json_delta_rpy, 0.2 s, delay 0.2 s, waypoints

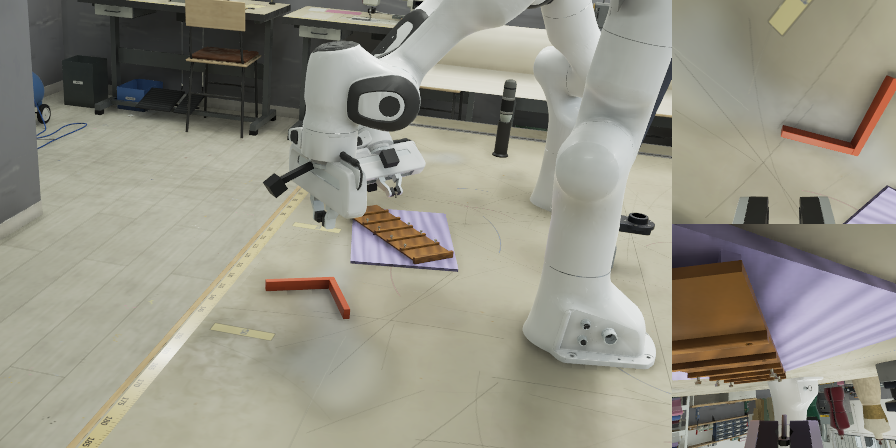R 446 -79 71, -53 53 -67, -76 -64 11, 6. L 481 470 200, 0 0 -100, 68 -74 0, 17. Camera 202 1715 701, 19 -91 -37, -97 -23 7

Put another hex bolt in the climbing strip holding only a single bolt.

{"right": {"position": {"x": -10.0, "y": 27.9, "z": -33.2}, "rotation": {"roll": 6.7, "pitch": -2.3, "yaw": 2.5}, "grip": 0.00}, "left": {"position": {"x": -0.2, "y": -0.4, "z": 0.4}, "rotation": {"roll": 0.1, "pitch": 0.6, "yaw": -0.2}}}
